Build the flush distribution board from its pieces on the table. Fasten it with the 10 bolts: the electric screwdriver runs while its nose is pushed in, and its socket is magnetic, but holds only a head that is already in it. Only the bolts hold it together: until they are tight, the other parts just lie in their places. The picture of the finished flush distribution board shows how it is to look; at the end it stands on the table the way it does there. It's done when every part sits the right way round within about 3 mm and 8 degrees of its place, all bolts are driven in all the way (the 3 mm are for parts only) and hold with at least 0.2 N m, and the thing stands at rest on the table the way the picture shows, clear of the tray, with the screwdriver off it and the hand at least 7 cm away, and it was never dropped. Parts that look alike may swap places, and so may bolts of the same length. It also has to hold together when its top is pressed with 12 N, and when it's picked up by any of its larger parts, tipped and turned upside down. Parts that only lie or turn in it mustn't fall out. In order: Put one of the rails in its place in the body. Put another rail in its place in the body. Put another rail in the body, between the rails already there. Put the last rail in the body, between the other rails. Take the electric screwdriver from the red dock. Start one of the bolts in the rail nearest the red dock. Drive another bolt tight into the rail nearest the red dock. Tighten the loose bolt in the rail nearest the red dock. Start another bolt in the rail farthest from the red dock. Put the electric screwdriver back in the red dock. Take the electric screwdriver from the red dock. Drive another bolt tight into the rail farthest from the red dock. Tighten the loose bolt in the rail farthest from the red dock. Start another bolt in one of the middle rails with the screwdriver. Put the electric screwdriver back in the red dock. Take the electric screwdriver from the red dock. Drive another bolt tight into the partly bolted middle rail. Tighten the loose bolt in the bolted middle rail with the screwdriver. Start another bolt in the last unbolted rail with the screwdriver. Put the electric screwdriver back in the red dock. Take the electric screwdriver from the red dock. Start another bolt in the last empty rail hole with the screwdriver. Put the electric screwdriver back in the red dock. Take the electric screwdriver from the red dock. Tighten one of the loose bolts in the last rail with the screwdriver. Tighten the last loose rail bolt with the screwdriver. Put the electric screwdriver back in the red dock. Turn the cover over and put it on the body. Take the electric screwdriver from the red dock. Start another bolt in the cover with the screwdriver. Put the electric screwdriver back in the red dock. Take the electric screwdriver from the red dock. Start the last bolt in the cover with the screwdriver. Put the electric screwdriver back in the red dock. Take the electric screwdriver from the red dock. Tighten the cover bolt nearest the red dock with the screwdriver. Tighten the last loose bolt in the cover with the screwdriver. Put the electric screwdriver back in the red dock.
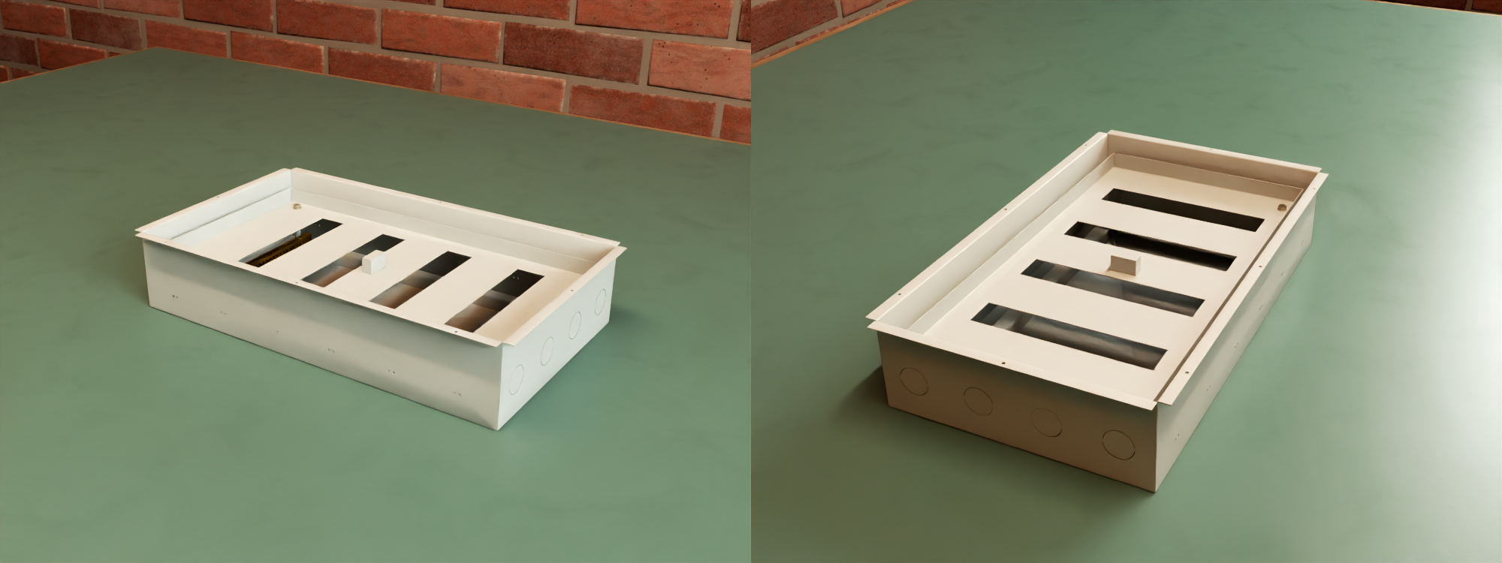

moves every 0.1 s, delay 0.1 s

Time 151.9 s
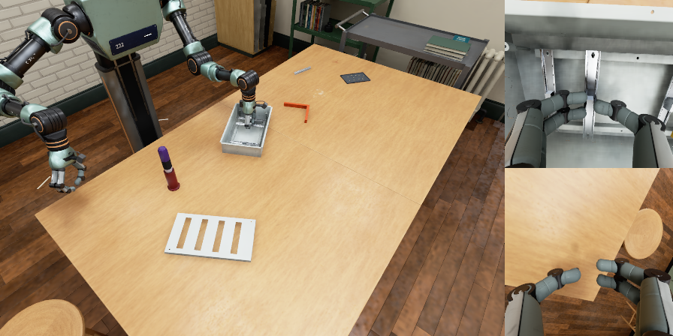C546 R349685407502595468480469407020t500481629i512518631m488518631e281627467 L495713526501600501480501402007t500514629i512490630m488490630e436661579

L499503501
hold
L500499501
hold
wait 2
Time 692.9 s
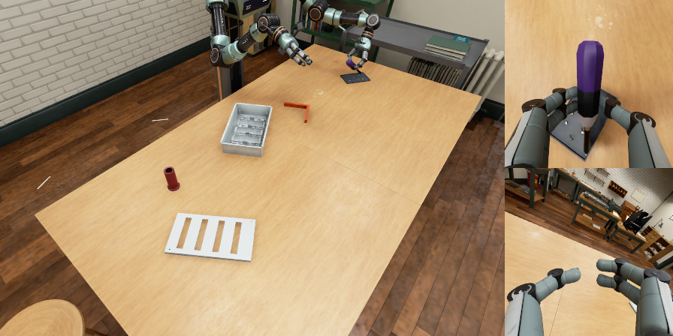C546 R551628508561535429447452430020t500481629i512518631m488518631e463656584 L642697641463584461436508577024t500520646i512479646m488479646e593645704

L503497502
hold
L500498502
hold
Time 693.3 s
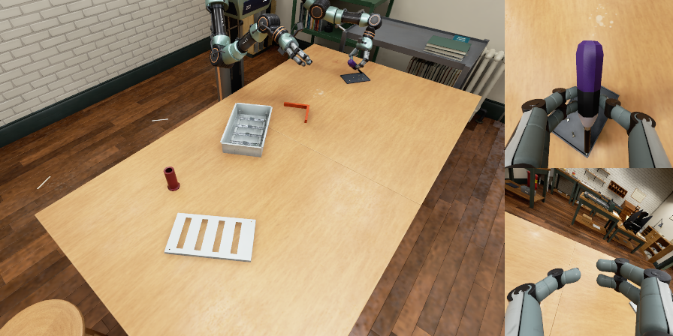C546 R551628508561535429447452430020t500481629i512518631m488518631e463656584 L644697641463584461437507577024t500520646i512479646m488479646e595642704

hold
hold
hold
hold
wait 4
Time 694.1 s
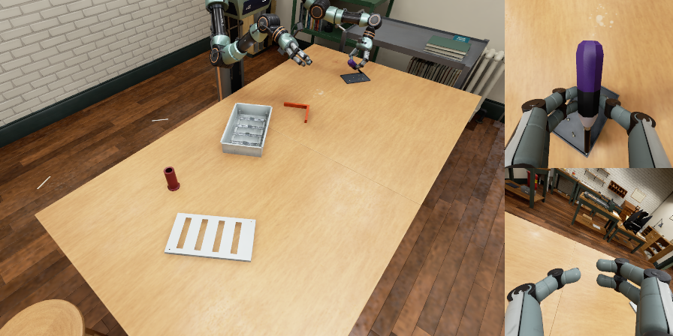C546 R551628508561535429447452430020t500481629i512518631m488518631e463656584 L644697641463584461436507577024t500520646i512479646m488479646e595642704

hold
hold
hold
hold
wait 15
